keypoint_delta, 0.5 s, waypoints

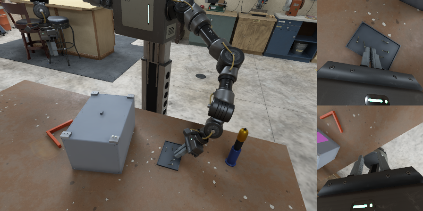R -567 394 1005, 13 97 -20, -73 23 64, 39. L 120 655 539, -61 79 -4, -5 1 100, 6. Base. Camera 678, 3 58 81, 100 -5 0

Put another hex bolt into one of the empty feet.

R500500500 L417329573524516452509499470 B500500500
